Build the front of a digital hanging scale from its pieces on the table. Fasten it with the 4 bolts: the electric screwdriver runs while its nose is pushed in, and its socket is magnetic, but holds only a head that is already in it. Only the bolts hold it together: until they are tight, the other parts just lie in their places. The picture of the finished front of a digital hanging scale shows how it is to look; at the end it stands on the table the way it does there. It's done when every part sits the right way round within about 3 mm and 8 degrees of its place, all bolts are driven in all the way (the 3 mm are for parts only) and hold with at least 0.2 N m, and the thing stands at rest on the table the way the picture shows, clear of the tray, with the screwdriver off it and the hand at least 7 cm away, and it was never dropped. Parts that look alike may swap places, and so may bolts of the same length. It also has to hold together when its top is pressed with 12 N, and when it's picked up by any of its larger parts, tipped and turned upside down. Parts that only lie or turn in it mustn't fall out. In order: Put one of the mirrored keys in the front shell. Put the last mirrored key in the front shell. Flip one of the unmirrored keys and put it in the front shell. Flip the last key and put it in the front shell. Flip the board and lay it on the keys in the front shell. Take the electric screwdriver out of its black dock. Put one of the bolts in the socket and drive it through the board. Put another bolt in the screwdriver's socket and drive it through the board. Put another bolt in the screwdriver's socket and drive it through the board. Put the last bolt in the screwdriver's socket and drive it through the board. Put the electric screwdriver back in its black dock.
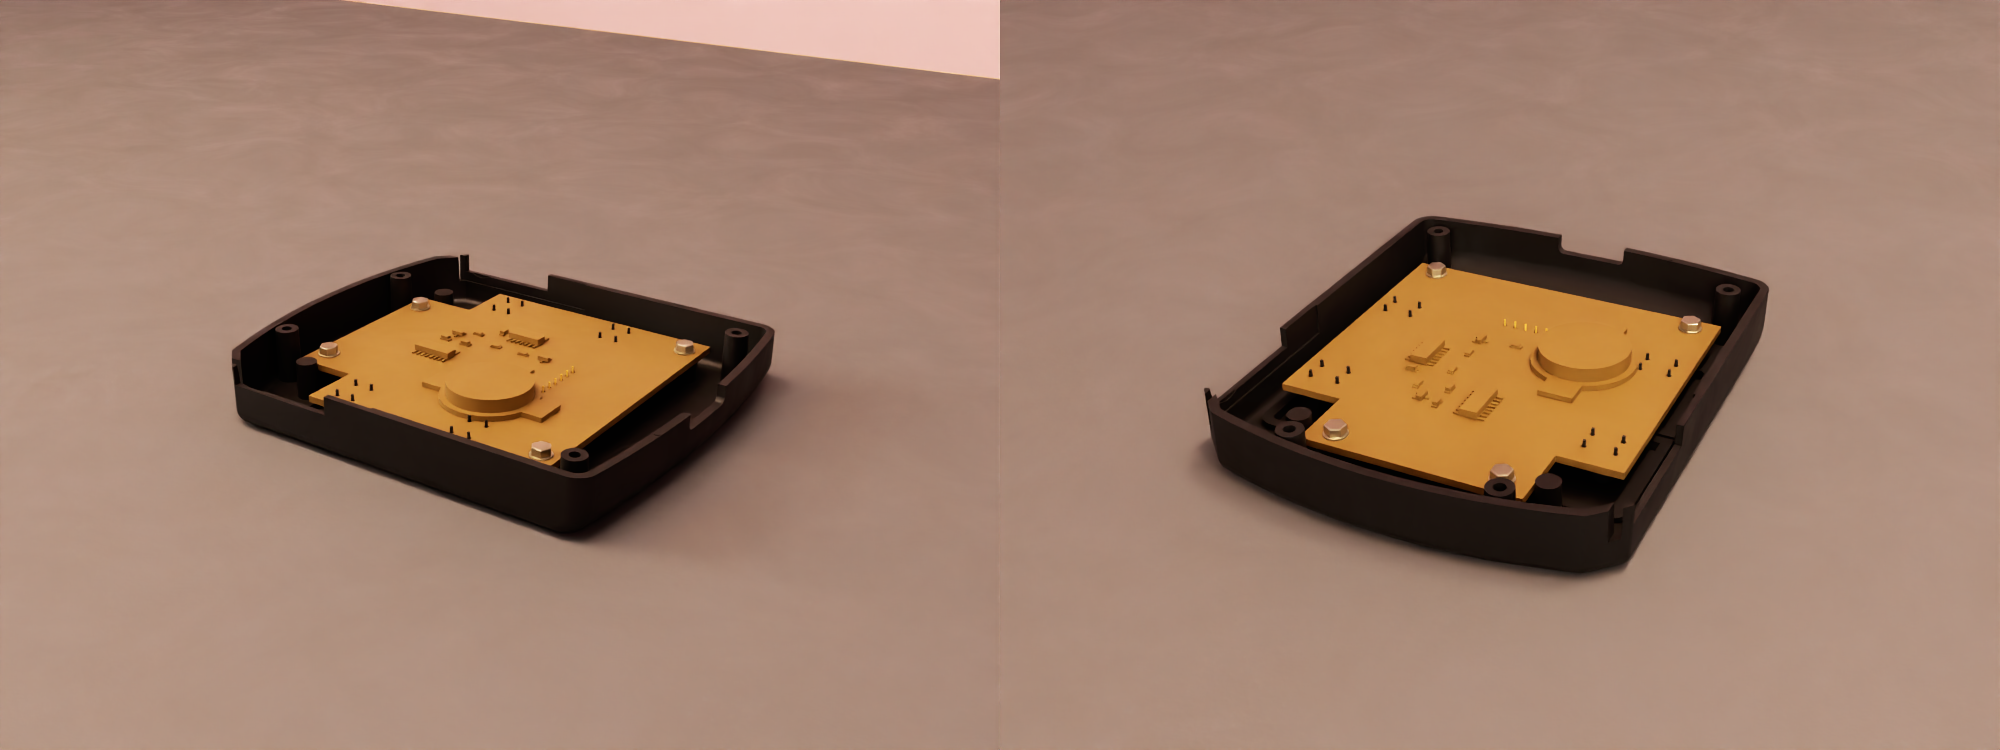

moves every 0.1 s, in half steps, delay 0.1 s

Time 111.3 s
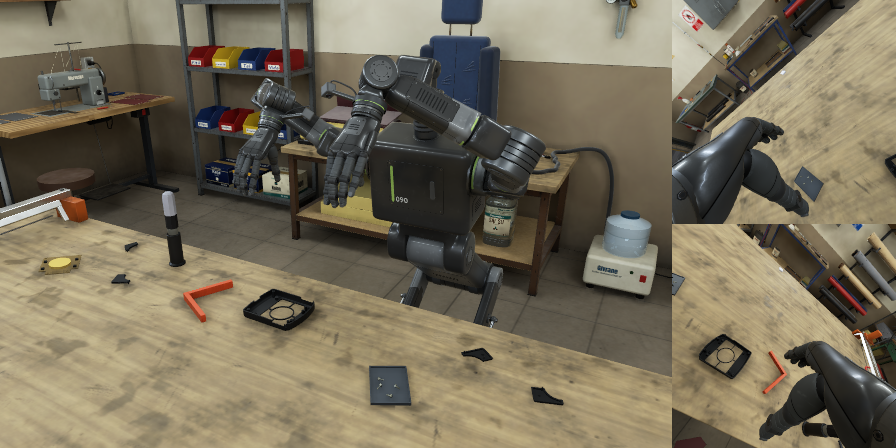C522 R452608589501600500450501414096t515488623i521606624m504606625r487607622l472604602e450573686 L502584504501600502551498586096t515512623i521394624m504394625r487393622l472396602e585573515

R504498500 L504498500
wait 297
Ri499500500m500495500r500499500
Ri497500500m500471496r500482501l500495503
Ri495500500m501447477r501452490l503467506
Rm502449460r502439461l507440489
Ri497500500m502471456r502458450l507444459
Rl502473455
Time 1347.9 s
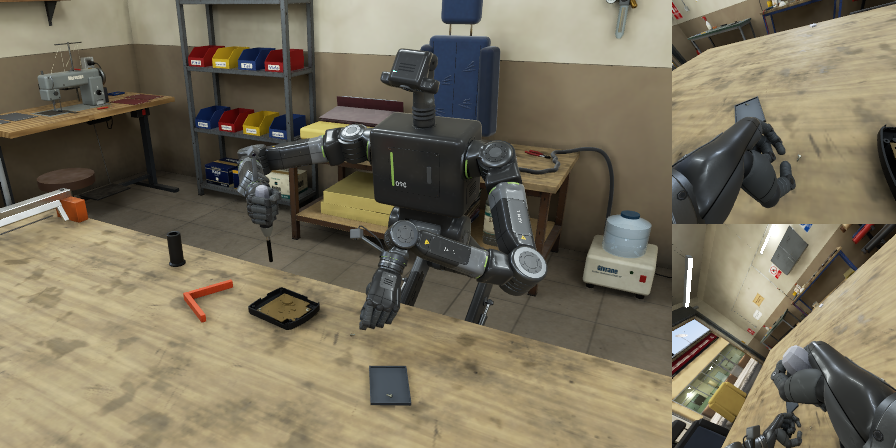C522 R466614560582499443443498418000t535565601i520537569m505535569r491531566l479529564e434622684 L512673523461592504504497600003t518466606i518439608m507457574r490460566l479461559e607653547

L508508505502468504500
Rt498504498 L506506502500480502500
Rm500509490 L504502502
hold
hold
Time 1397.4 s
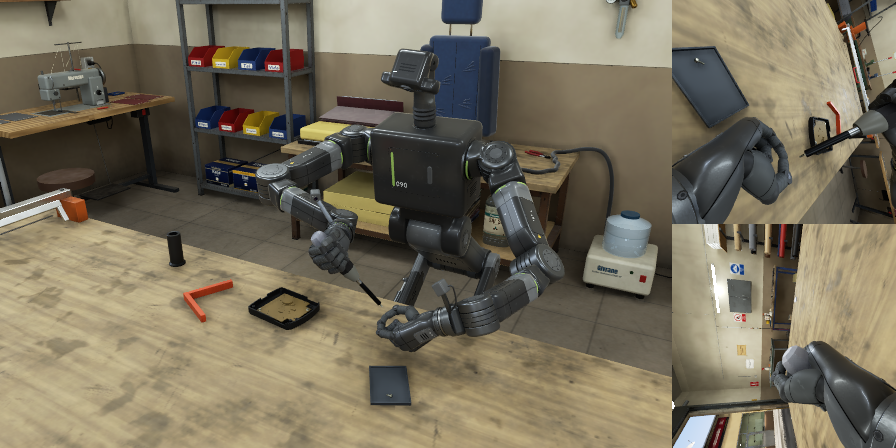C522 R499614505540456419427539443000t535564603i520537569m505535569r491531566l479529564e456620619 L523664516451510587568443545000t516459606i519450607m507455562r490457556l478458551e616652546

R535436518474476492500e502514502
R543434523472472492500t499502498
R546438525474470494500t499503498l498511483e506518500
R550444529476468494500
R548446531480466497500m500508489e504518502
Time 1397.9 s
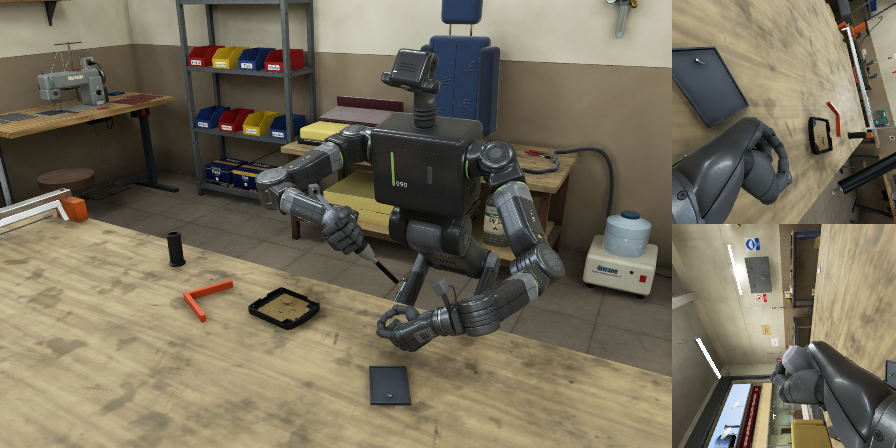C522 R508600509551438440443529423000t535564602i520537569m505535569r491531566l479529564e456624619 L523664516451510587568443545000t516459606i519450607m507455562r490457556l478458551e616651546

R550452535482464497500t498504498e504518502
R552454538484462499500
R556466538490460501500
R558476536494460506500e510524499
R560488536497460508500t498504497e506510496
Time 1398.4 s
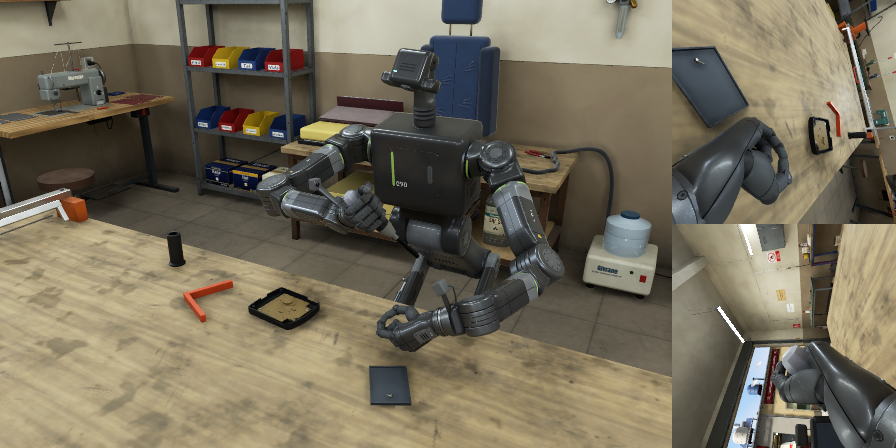C522 R521590517563431466469518407000t535564602i520537569m506535569r491531566l479529564e458629620 L523664516451510587568443545000t516459606i519450607m507455562r490457556l478458551e616651546

R560498536499462510500t498505497e496478494
R560508534503462512500
R558516534507464515500
R554524532513466519500
R548534527517470521500
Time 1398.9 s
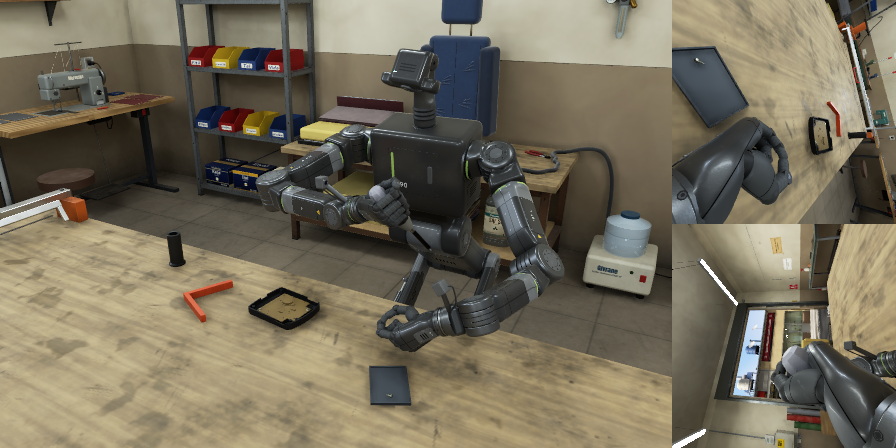C522 R535591525576436487498518402000t535565602i520537569m506535569r491531566l479529564e456622619 L523664516451510587568443545000t516459606i519450607m507455562r490457556l478458551e616651546

R541542521518474523500t498505497
R535550516522478526500
R524552504524488526500
R513552493524498526500
R497548478520510523500l499512483
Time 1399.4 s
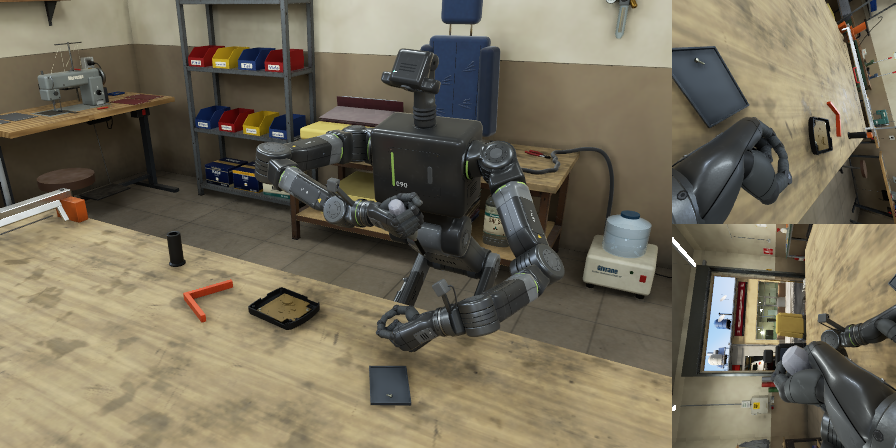C522 R545603529588453494512535407000t535565602i520537569m506535569r491531566l479529564e456603617 L523664516451510587569443545000t516459606i519450607m507455562r490457556l478458551e616651546

R480540469519518521500t498506497
R469534462515528519500
R463530459513534517500t499503498
R456530463511536515500t499501499
R446526464511536515500t500501499
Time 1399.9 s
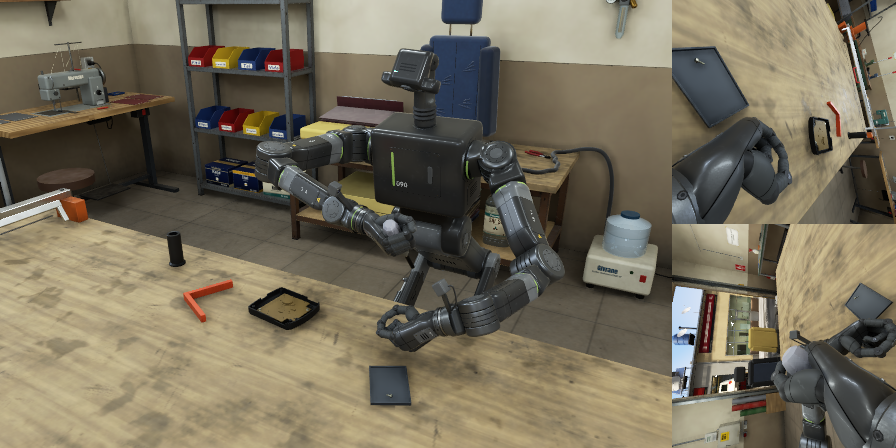C522 R541614520591469473491549413000t535565602i520537569m506535569r491531566l479529564e456607618 L523664516451510587568443545000t516459606i519450607m507455562r490457556l478458551e616651546

R440524464511538515500
R442520466511540513500t499502499
R440522468511540513500t499503499e528572500
R436520470511540513500t498503498e534566498
R436520476511538513500e534558498
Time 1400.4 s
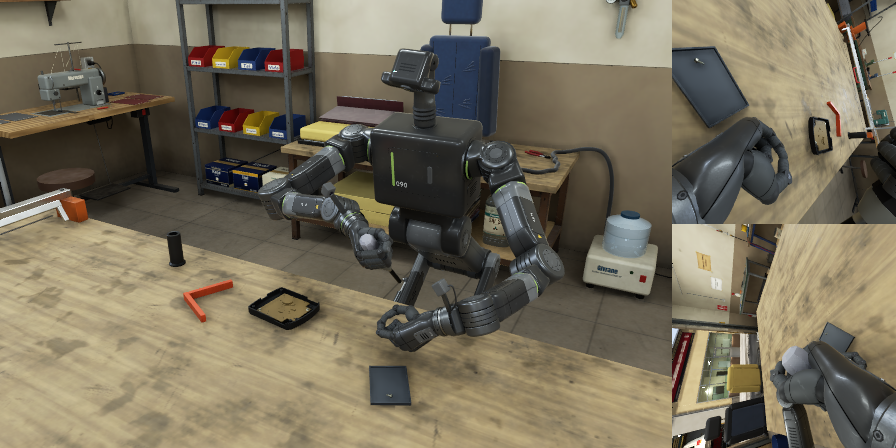C522 R527621511581483444460553425000t535564603i520537569m506535569r491531565l479529564e459632620 L523664516451510587568443546000t516459606i519450607m507455562r490457556l478458551e616651546

R437518484511538513500t498504498m500508490
R438516492509538515500
R440508496505538514500l498511483
R444496504499536516500
R449486513495532518500t498504497
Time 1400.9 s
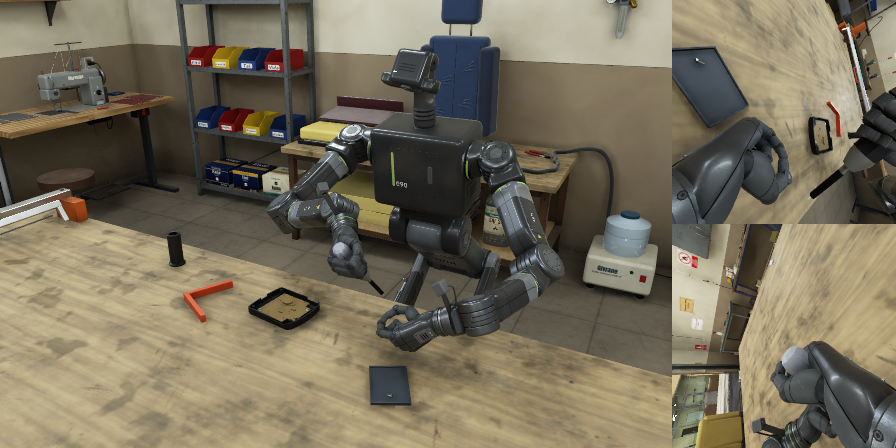C522 R510627506561496421434552446000t535564603i520537569m506535569r491531565l479529564e464642620 L523664516451510587568443545000t516459606i519450607m507455562r490457556l478458551e616651546

R452478521489530521500t498505497
R452476525486528523500e509528513
R452478529484528525500t499504498
R450482531486528527500t499502499e519546519
R448488533486528527500t500501499
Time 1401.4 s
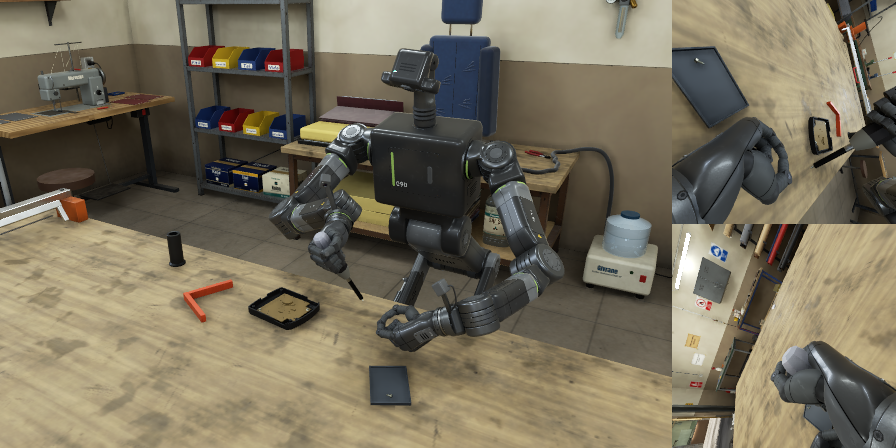C522 R498623509540497409415535461000t535564602i520537569m506535569r491531565l479529564e465647623 L523664516451510587568443545000t516459606i519450607m507455562r490457556l478458551e616651546

R448492535488528527500e514542523
R448490535488528529500e514536523
R448490531490526529500t499503499
R448490529492526530500e509524519
R446492530494528530500t498503498l499512483e511526519
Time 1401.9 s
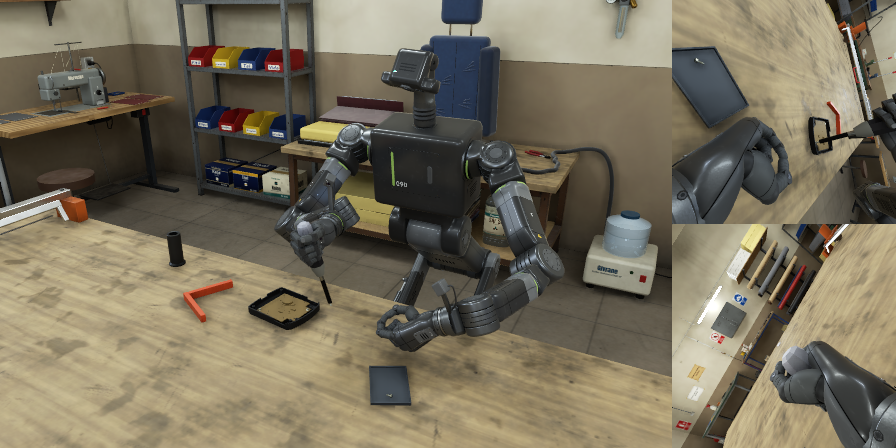C522 R484622517520494402403510480000t535564603i520537569m506535569r491531565l479529564e468657629 L523664516451510587568443546000t516459606i519450607m507455562r490457556l478458551e616651546

R452496531496526526500t498504498
R460498525496522524500
R471498520497516518500t499503498
R479498513499512512500t499502499
R489498507
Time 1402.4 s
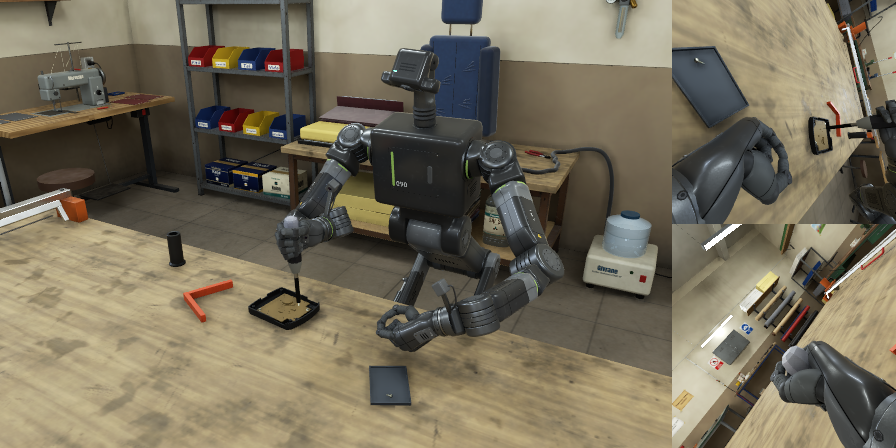C522 R473621522502493400401488499000t535564603i520537569m506535569r491531565l479529564e469661633 L523664516451510587568443545000t516459606i519450607m507455562r490457556l478458551e616651546

Rt499501499m500509490
hold
hold
Rt499502499
R500496504t499503499
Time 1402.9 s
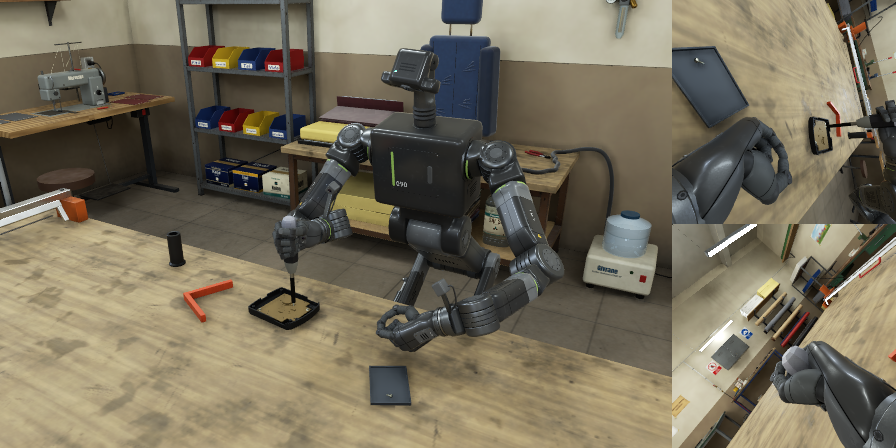C522 R472621523500492400401486501000t535564603i520537569m506535569r491531565l479529564e469661634 L523664516451510587568443545000t516459606i519450607m507455562r490457556l478458551e616651546

hold
Rl498511483
Rt499502499
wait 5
L498498502498502500500i501504497m500501501
L494496502492502501500t501499499i500499499m499500503r500501503l500501501
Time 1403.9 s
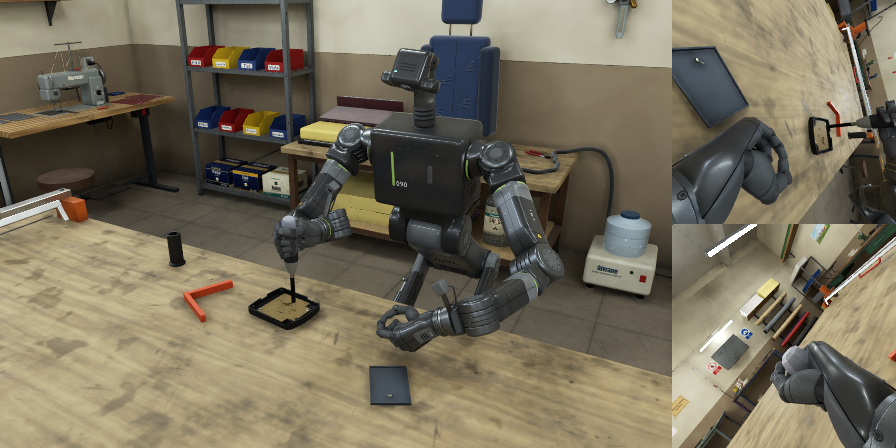C522 R472621523500492400401486501000t535564603i520537569m506535569r491531565l479529564e469661634 L523664516451510587568443545000t516459606i519450607m507455562r490457556l478458551e616651546

Rl499512483 L488496503484504503500t501505500i499493500m500503508r500501504l501502504
L480494503474504504500t501507501i499491501m500501507r500502508l501502505
L470494504462506503500i499493501
L462490503452506503500t500503500m500500502r500501505
Rm499508490r498512487 L456492505446508502500m500500502l500500502
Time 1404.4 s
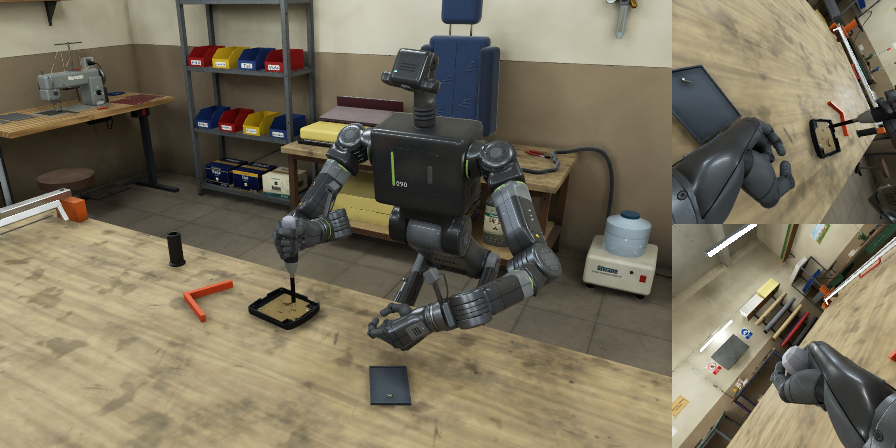C522 R472622523500492400401486501000t535564603i520537569m506535569r491531565l479529564e469661634 L520664515453523585571452552002t518465607i519441608m507456570r490460564l479460556e614651545

L454494505444508500500m500500502
L452496505444508496500m500500502l500500502
L452496505444508492500m500500502e481478485
L451496507443508488500
Rt499503498 L451496509443508486500l500501501
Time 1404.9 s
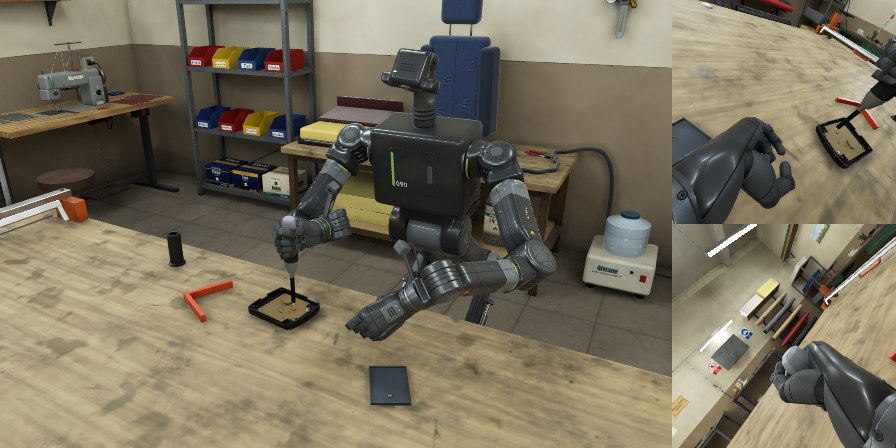C522 R471622523500492400401486501000t535564603i520537569m505535569r491531565l479529564e469661634 L508665515461563567575480563003t517466606i518440608m507457574r490460566l478460558e610647543

Rm500508490 L449494509445508482500
L449496509447508480500
L453494507451508479500l501500500
Rt498504498r499512487l498511483 L459496507457506479500
Rt498504497 L470496506467506482500
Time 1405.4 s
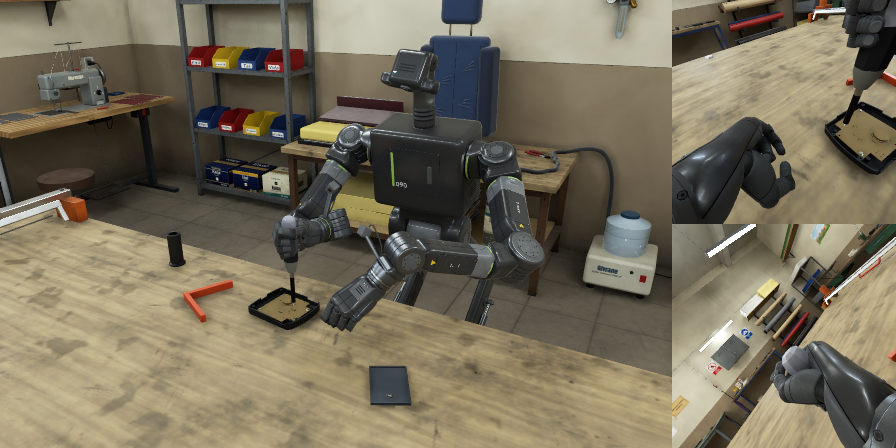C522 R471621523500492400401486501000t535564603i520537569m505535569r491531565l479529564e469661633 L496665516477591535578496562003t517466606i518440608m507457574r490460566l479461559e601641540

Rt499503498 L482498505477504486500
Rt499502499 L490498503486502493500
Rm500508490
Rt499501499 L500498502498500500500
hold
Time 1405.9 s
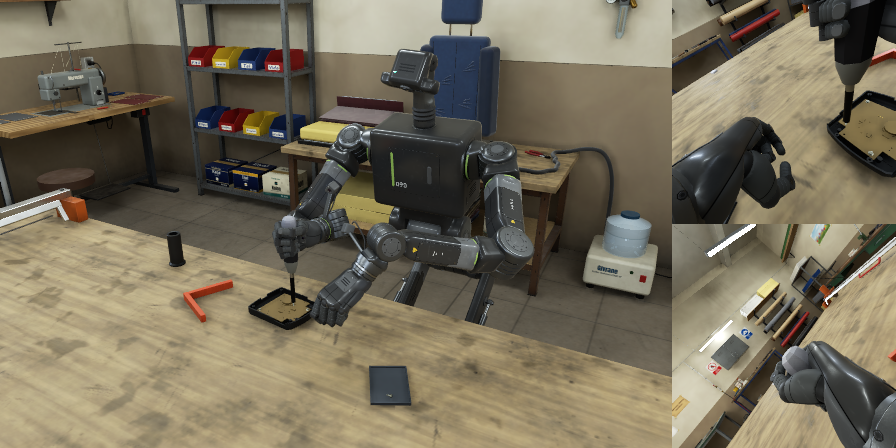C522 R471622523500492400401486501000t535564603i520537569m505535569r491531565l479529564e469661633 L493665516485596522579498561003t517466606i518440608m507457574r490460566l479461559e595637539

Rl499512483
Rt499502499
Rt499503499
hold
hold
Rt499502499
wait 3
Rm501508490
hold
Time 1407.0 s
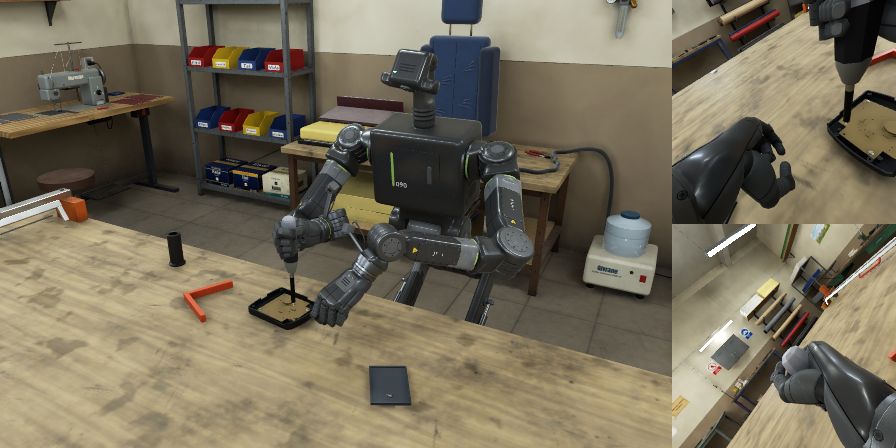C522 R471622523500492400401486501000t535564603i520537569m505535569r491531565l479529564e469661633 L493665516485596522579498561003t517466606i518440608m507457574r490460566l479461559e595637539

hold
hold
Rm500508490
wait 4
Rm499508490
hold
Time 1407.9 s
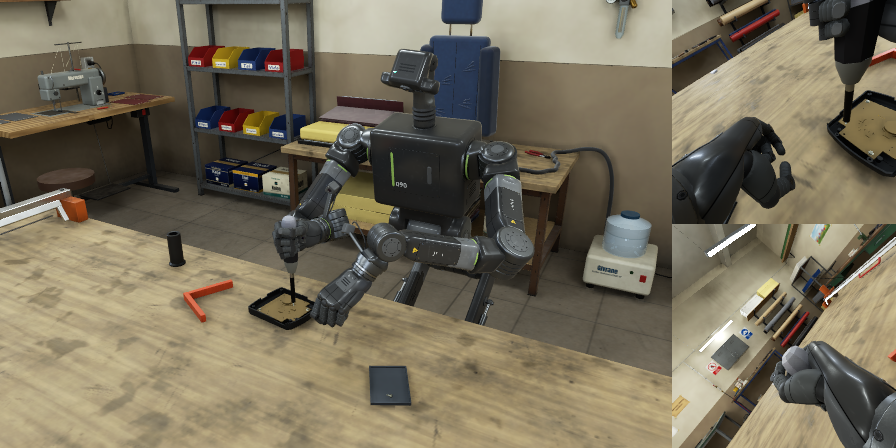C522 R471621523500492400401486501000t535564603i520537569m506535569r491531565l479529564e469661633 L493665516485596522579498561003t517466606i518440608m507457574r490460566l479461559e595637539

hold
Rl498511484
hold
hold
hold
hold
hold
Rm500508490
hold
hold
hold
Rl499511483
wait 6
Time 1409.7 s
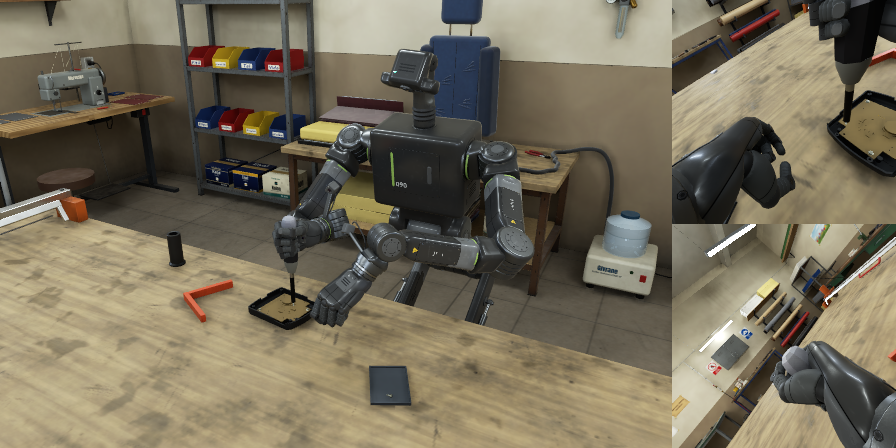C522 R471621523500492400401486501000t535564603i520537569m505535569r491531565l479529564e469661633 L493665516485596522579498561003t517466606i518440608m507457574r490460566l479461559e595637539

hold
hold
hold
Ri502509488
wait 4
Ri501509488
R502498502
R502504502m501508490
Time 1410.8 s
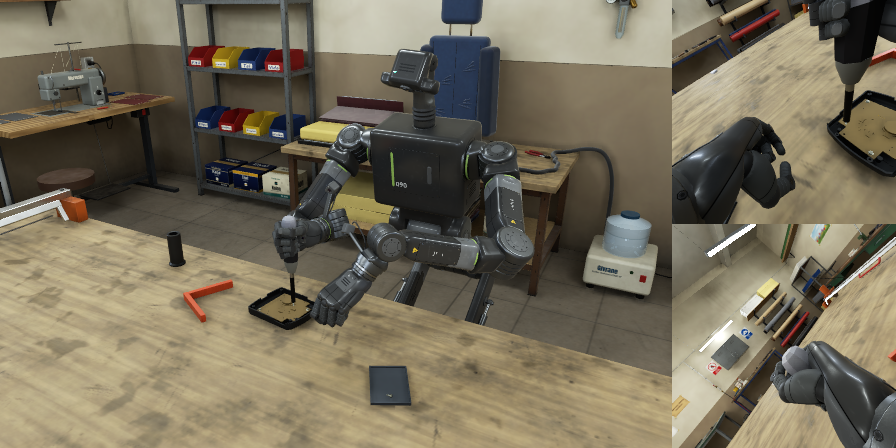C522 R471622523500492400401486501000t535564603i520537569m505535569r491531565l479529564e469661633 L493665516485596522579498561003t517466606i518440608m507457574r490460566l479461559e595637539

R502512502
R500520502l499512483
R500526502m500508490
R500526502e501506510
R500520504
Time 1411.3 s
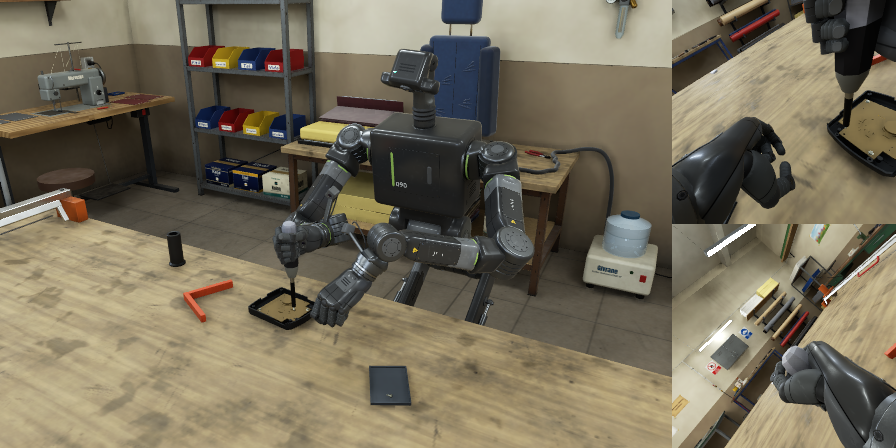C522 R471625523500492400401486501000t535564603i520537569m506535569r491531565l479529564e470663635 L493665516485596522579498561003t517466606i518440608m507457574r490460566l479461559e595637539

R500512504
R500506502
hold
Rm499508490
R502496502
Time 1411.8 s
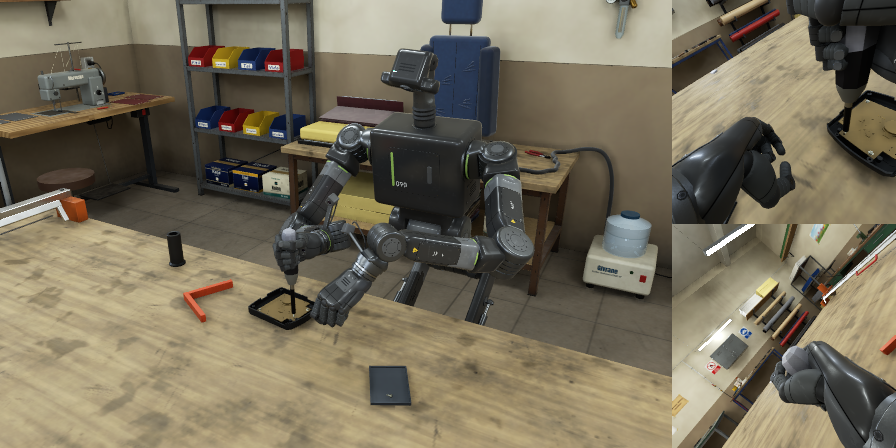C522 R471629523500492400401486501000t535564603i520537569m506535569r491531565l479529564e470664636 L493665516485596522579498561003t517466606i518440608m507457574r490460566l479461559e595637540

hold
hold
Rl498511484
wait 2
Rm500508490
hold
Rt499503498
hold
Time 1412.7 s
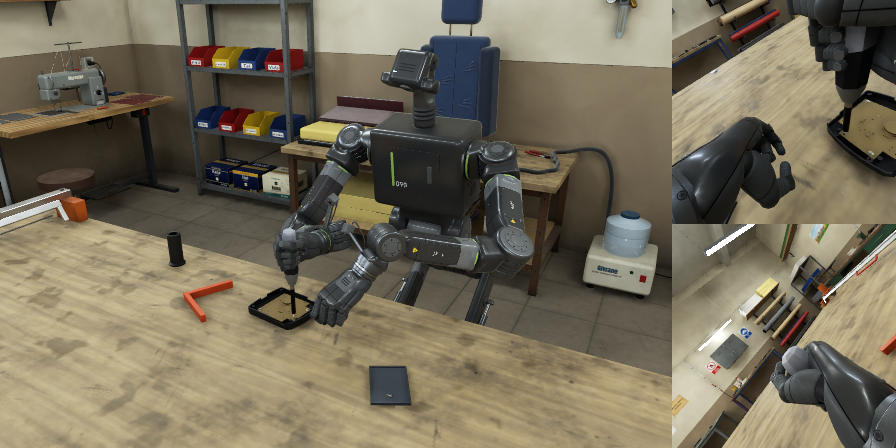C522 R471629523500492400401486501000t535564603i520537569m505535569r491531565l479529564e470664636 L493665516485596522579498561003t517466606i518440608m507457574r490460566l479461559e595637540

hold
Rt499504498
Rl499512483
hold
Rt499502499
Rt499501499
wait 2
Rt499502499
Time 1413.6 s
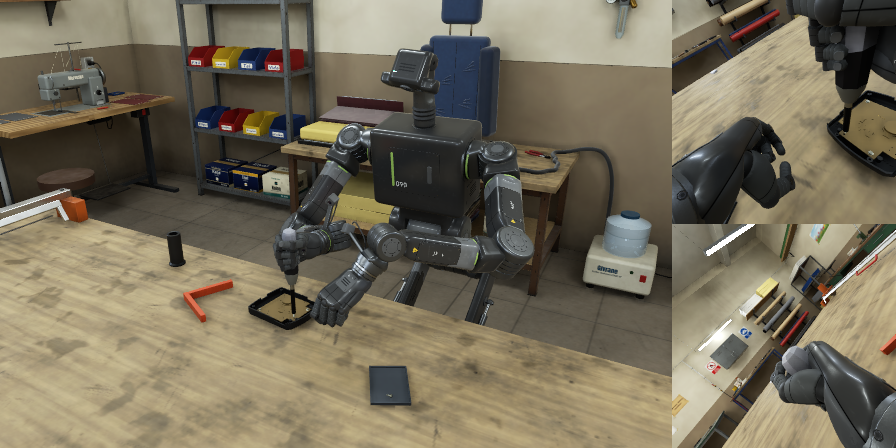C522 R471629523500492400401486501000t535564602i520537569m505535569r491531565l479529564e470664636 L493665516485596522579498561003t517466606i518440608m507457574r490460566l479461559e595637540

Rt499503499
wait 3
Rt499502499
hold
Ri501509487
hold
Rm501508490l498511484
Rt499502498
Rt499503498
hold
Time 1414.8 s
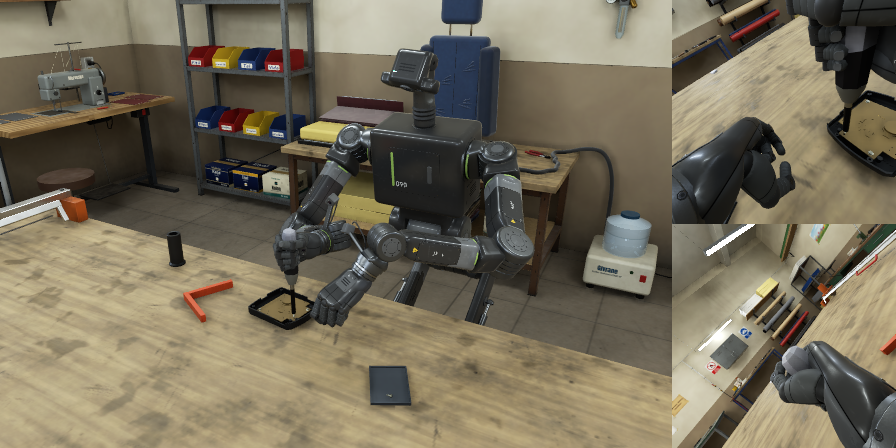C522 R471629523500492400401486501000t535564603i520537569m506535569r491531565l479529564e470664636 L493665516485596522579498561003t517466606i518440608m507457574r490460566l479461559e595637540

Rm500508490
Rt499503498
Rt499504498
R502498500t498504498
R502498498l499511483
R502500498m499508490
R500502500t498504497
R500502504
